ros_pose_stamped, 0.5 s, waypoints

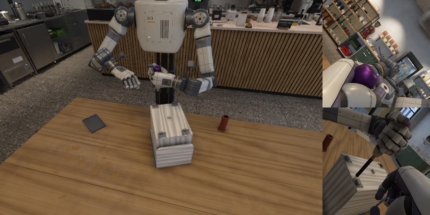R 443 -62 269, 12 32 -94, 33 88 34, 4, tips 17 33 107, 18 61 108, 7 43 74, -10 40 66, -21 39 59. L 404 23 383, -72 -69 9, -69 71 -9, 0, tips 37 -65 102, 20 -35 72, 5 -34 70, -9 -32 64, -22 -31 61. Base. Camera 1104 223 712, -77 -16 -62, -21 98 0
right_pose: {position: {x: 0.4426, y: -0.0617, z: 0.2694}, orientation: {x: 0.178, y: 0.968, z: 0.172, w: 0.031}}
right_gripper: {position: 0.0036}
right_thumb: {thumb_x: 0.0172, thumb_y: 0.0334, thumb_z: 0.1067}
right_index: {index_x: 0.0180, index_y: 0.0606, index_z: 0.1080}
right_middle: {middle_x: 0.0067, middle_y: 0.0434, middle_z: 0.0742}
right_ring: {ring_x: -0.0099, ring_y: 0.0403, ring_z: 0.0656}
right_little: {little_x: -0.0211, little_y: 0.0388, little_z: 0.0593}
left_pose: {position: {x: 0.4041, y: 0.0234, z: 0.3830}, orientation: {x: 0.222, y: -0.636, z: 0.306, w: 0.673}}
left_gripper: {position: 0.0000}
left_thumb: {thumb_x: 0.0365, thumb_y: -0.0652, thumb_z: 0.1019}
left_index: {index_x: 0.0196, index_y: -0.0352, index_z: 0.0716}
left_middle: {middle_x: 0.0054, middle_y: -0.0343, middle_z: 0.0704}
left_ring: {ring_x: -0.0090, ring_y: -0.0319, ring_z: 0.0637}
left_little: {little_x: -0.0218, little_y: -0.0308, little_z: 0.0607}
base: {forward: 0.0000, left: 0.0000, turn_left: 0.000}

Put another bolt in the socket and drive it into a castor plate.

right_pose: {position: {x: 0.4426, y: -0.0619, z: 0.2696}, orientation: {x: 0.178, y: 0.968, z: 0.172, w: 0.031}}
right_gripper: {position: 0.0033}
right_thumb: {thumb_x: 0.0171, thumb_y: 0.0335, thumb_z: 0.1067}
right_index: {index_x: 0.0179, index_y: 0.0605, index_z: 0.1080}
right_middle: {middle_x: 0.0066, middle_y: 0.0435, middle_z: 0.0744}
right_ring: {ring_x: -0.0099, ring_y: 0.0401, ring_z: 0.0650}
right_little: {little_x: -0.0209, little_y: 0.0389, little_z: 0.0593}
left_pose: {position: {x: 0.4053, y: 0.0232, z: 0.3831}, orientation: {x: 0.224, y: -0.633, z: 0.304, w: 0.676}}
left_thumb: {thumb_x: 0.0343, thumb_y: -0.0706, thumb_z: 0.0992}
left_index: {index_x: 0.0214, index_y: -0.0420, index_z: 0.0539}
left_middle: {middle_x: 0.0069, middle_y: -0.0451, middle_z: 0.0567}
left_ring: {ring_x: -0.0104, ring_y: -0.0418, ring_z: 0.0559}
left_little: {little_x: -0.0218, little_y: -0.0408, little_z: 0.0488}
